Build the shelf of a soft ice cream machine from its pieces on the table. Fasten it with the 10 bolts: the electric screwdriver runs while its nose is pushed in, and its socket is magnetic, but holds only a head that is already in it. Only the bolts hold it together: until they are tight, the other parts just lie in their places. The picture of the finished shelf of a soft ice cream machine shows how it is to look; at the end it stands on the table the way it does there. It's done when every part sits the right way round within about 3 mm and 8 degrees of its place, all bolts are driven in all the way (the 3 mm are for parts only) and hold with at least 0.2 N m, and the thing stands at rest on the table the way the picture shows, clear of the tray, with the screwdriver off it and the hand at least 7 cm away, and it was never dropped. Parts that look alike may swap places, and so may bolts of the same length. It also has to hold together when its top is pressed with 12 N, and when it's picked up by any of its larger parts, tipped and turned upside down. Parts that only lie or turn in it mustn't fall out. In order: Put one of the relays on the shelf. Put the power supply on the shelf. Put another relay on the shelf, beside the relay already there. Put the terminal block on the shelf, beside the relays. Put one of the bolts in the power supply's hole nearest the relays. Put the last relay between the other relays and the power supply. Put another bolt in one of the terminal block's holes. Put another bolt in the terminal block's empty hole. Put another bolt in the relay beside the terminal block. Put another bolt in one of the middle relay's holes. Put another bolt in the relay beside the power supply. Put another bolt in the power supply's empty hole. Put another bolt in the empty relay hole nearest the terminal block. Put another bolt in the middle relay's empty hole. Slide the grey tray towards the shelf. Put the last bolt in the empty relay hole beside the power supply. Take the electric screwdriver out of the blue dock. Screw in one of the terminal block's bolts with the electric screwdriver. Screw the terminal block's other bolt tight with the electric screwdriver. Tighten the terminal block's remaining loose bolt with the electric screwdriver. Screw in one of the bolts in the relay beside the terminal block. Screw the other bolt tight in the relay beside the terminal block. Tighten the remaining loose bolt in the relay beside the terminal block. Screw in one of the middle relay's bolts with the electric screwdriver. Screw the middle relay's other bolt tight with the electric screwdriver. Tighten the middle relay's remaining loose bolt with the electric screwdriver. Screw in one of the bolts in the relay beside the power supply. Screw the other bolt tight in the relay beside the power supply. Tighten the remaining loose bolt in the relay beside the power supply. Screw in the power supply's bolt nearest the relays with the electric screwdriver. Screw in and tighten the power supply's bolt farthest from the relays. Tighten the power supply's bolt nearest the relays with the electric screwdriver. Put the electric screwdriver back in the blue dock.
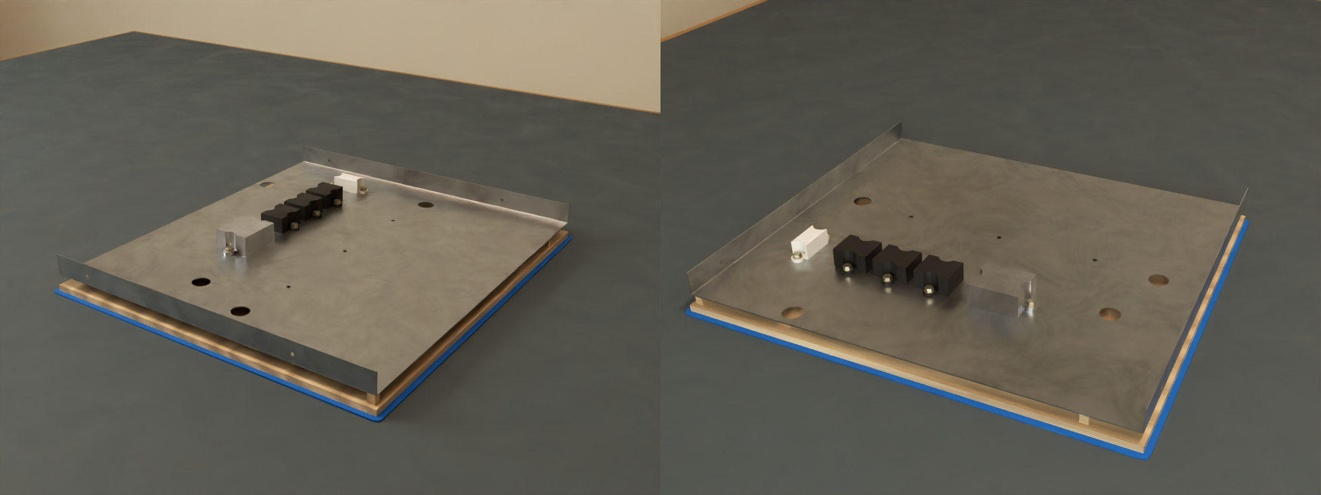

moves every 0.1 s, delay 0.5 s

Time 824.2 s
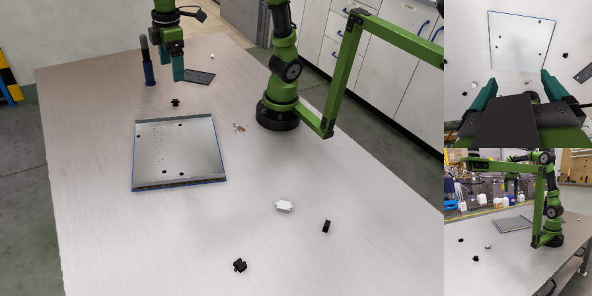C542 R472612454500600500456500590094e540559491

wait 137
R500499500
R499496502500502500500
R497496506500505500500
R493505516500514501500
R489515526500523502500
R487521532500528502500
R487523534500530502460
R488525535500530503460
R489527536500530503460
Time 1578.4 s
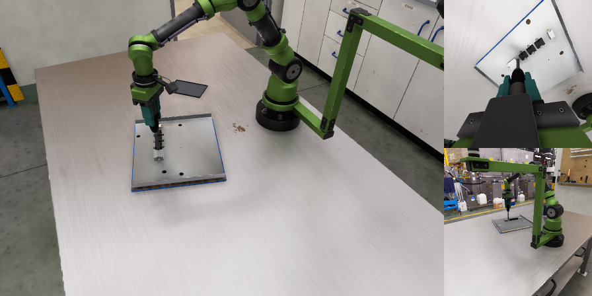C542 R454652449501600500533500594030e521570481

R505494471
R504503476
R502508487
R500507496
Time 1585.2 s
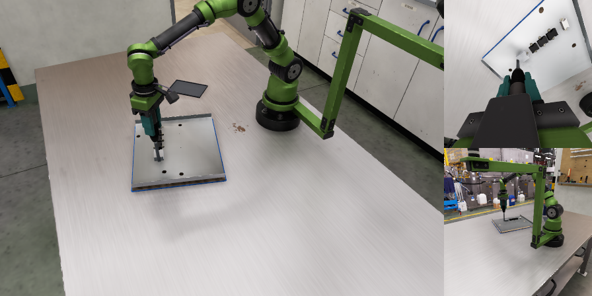C542 R456652439501600500533500594030e520572477

R500487503
R499482507
R497484516
R495492528
R496501525
R497507514
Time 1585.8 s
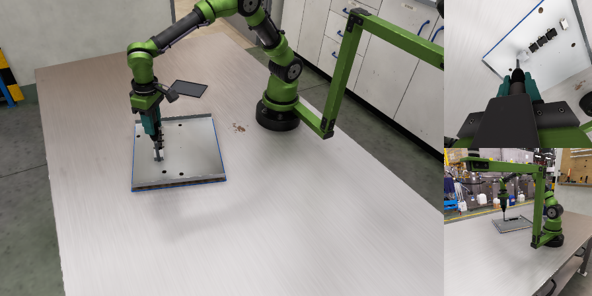C542 R456651439501600500533500594030e520572477

R499508504
R500504501
hold
hold
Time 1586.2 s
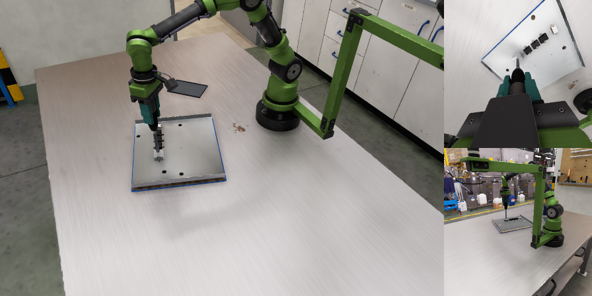C542 R455646446500600500533500594030e522569481

hold
hold
hold
hold
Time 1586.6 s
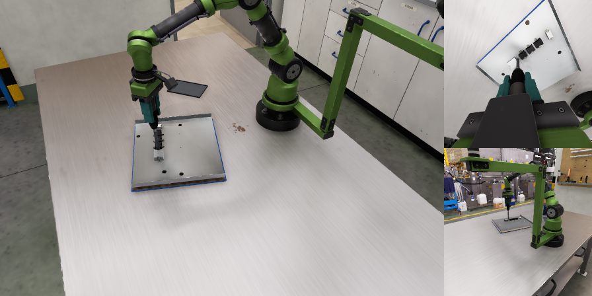C542 R454649450500600500533500594030e522569482

hold
R500500500
R500503499
R500505499
R501504499
R500505499
R500507500
R500509500
hold
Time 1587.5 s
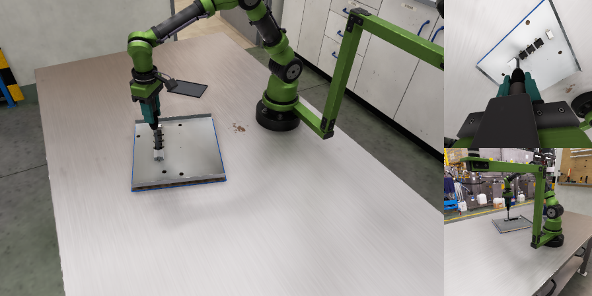C542 R454650450500600500533500594030e521569482

hold
R500505500
hold
hold
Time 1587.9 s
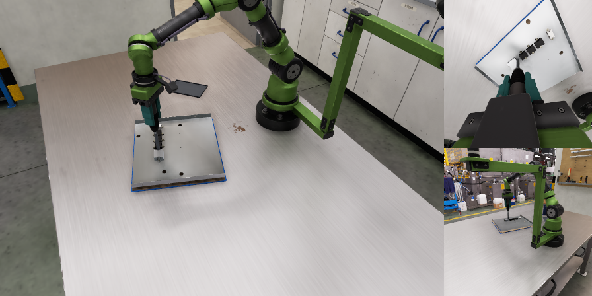C542 R454651449501600500533500594030e521570481

hold
R500505500
hold
hold
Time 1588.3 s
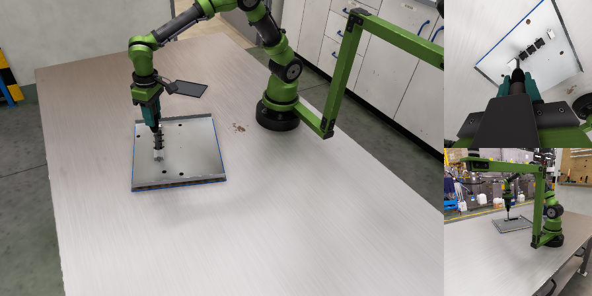C542 R454652449501600500533500594030e521570481

R500505500
hold
hold
R500505500
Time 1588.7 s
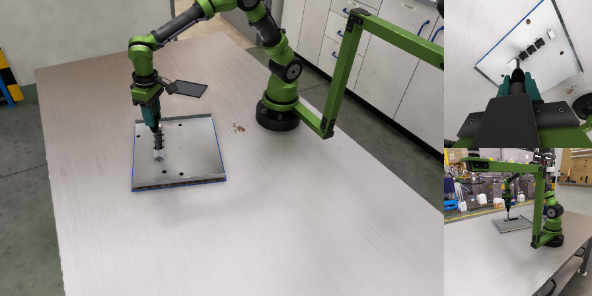C542 R454652449501600500533500594030e521570481

hold
R500505500
hold
hold
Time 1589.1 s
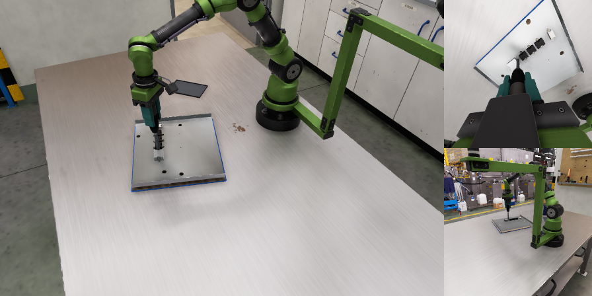C542 R454652449501600500533500594030e521570481

hold
hold
hold
hold
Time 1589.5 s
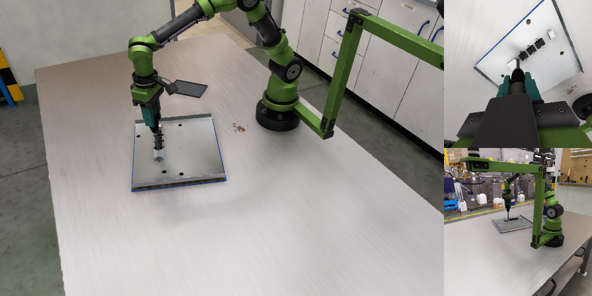C542 R454652449501600500533500594030e521570481

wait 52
R500499500
R500491501
R500481502
R499471505
R496469517
R494471531500500501500
